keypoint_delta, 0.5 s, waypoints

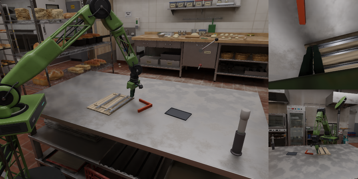R -35 582 1269, -14 99 9, -55 0 -84, 5. Base. Camera 601, -1 38 93, 100 3 0

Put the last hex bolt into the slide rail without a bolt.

R500503499496499499501499506 B500500500
